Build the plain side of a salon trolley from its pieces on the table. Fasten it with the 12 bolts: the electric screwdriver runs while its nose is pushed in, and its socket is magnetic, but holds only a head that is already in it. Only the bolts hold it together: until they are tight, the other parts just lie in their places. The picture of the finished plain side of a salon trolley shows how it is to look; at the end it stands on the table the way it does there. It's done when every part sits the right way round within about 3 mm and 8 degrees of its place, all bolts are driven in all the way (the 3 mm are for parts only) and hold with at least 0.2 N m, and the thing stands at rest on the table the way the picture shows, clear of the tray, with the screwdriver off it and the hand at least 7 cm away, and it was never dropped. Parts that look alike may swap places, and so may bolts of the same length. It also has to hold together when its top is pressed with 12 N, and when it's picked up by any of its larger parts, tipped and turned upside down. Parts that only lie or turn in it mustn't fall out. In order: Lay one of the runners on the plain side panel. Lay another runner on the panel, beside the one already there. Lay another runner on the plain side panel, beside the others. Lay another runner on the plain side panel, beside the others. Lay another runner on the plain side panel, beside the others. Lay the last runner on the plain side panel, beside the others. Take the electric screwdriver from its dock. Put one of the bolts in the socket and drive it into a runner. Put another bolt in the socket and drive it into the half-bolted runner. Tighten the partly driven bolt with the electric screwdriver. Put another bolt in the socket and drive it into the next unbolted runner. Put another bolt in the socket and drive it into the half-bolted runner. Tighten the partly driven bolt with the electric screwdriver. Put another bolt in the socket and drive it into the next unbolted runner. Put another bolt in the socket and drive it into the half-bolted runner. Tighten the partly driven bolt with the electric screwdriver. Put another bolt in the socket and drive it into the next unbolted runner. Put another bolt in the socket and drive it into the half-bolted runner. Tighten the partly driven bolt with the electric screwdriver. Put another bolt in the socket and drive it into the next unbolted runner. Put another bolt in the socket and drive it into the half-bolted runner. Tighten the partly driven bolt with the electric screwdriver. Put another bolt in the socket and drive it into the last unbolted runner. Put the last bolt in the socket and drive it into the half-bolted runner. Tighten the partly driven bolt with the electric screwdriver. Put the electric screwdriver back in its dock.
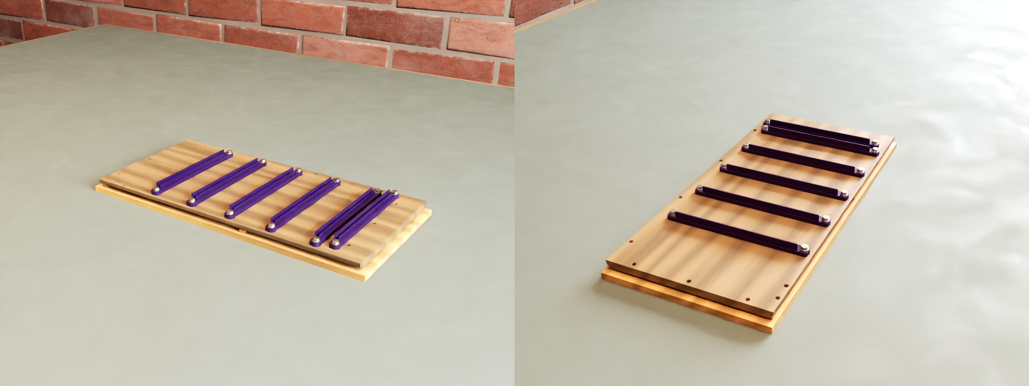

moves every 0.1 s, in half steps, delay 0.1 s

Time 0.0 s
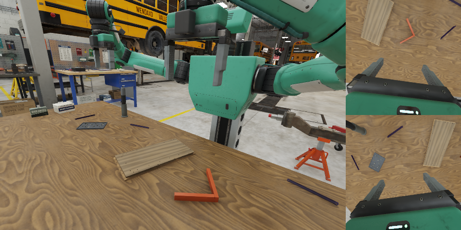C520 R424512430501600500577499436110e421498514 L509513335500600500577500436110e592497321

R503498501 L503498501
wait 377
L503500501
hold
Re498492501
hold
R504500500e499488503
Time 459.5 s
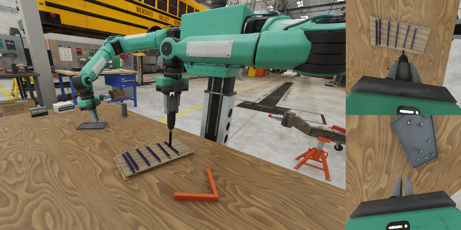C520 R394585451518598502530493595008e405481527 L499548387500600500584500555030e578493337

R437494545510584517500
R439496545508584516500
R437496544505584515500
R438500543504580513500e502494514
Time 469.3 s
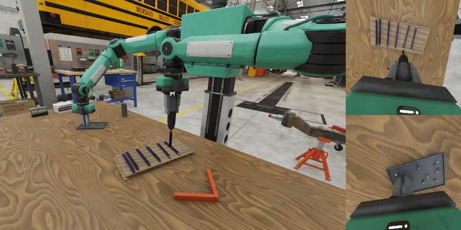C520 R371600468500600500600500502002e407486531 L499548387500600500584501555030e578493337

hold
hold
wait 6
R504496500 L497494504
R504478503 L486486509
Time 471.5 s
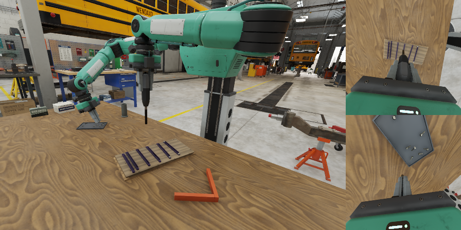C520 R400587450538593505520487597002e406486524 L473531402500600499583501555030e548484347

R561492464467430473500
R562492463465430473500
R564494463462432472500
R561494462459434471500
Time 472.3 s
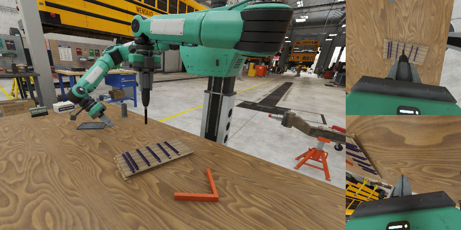C520 R426584434567574509436551558002e408498510 L473531402500600499583501555030e548484347

R561494462446446470500
R561492462443448470500
R560490463442450468500
R559490465441454469500e520536459
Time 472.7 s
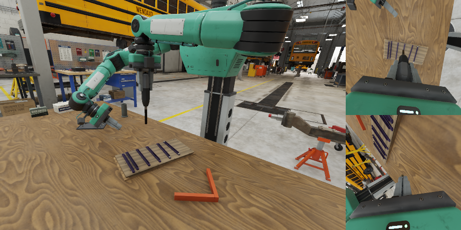C520 R440583424580559511442581494002e412508500 L473531402500600499583501555030e548484347

R561488464438458468500
R561488464436460468500
R562490463433462468500
R560490463432466468500
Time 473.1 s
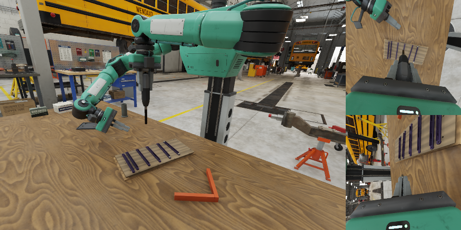C520 R452581417588545512467578446002e416514495 L473531402500600499583501555030e548484347

R558492463432470468500
R558492463431472467500
R559490465429476467500
R557490466432480468500
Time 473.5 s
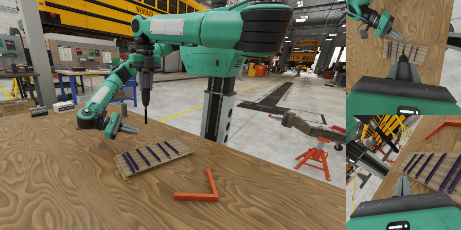C520 R464579408595529513500542409002e424524487 L473531402500600499583501555030e547484347

R548492470441486473500
R534494479458492482500
R520494490475496490500
R510496497
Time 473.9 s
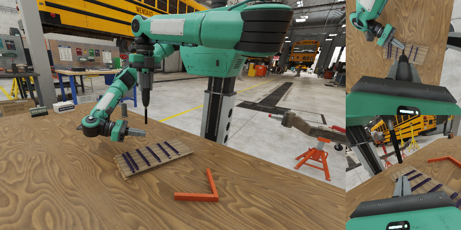C520 R473578403598517513513501401002e432532481 L473531402500600500583501555030e547484347

hold
R503498501500500500500
hold
hold
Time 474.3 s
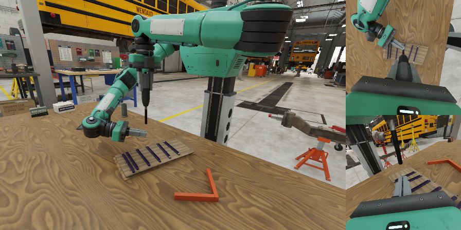C520 R473578403598517513513500401002e433532481 L473531402500600499583501555030e547484347

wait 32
L503500501
L502514504
L502528504
L502530504
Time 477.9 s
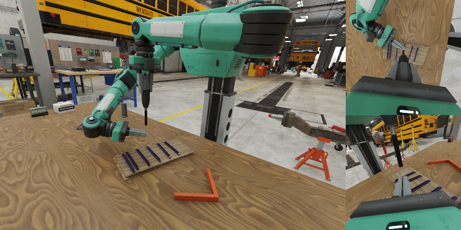C520 R473578403598517513513500401002e433532481 L473533403500600500583501555030e547485347

L504526503
L504516503
R503496501 L503506501
L502500499
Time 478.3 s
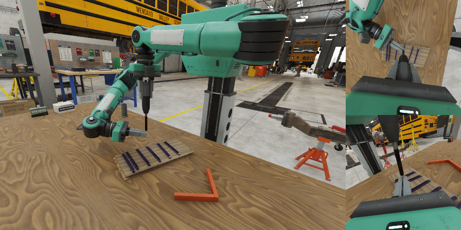C520 R473578403598517513513501401002e433532481 L473539403500600500584501555030e548488348

L501498497
L503500496
L506500499498498501500
R503496501 L507500501498490501500
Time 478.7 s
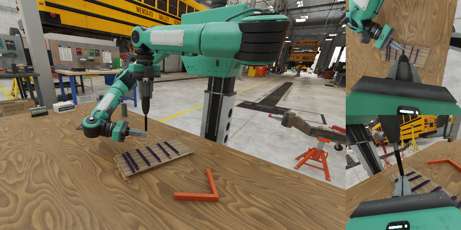C520 R473578403598517513513501401002e433532481 L473539403499600500583500555030e548489348

L506498504497482499500
L502500504499474498500
L500500504499468498500
L499500503500462500500
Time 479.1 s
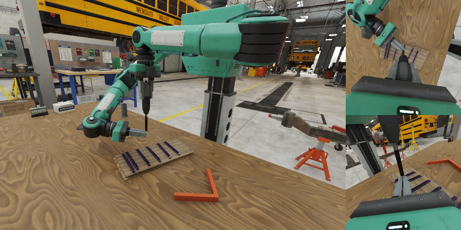C520 R473578403598517513513501401002e433532481 L473539403500600499573501568030e548489348

L498500501500460500500
L501500497500460500500
L503498496501460502500
L504498500501468502500
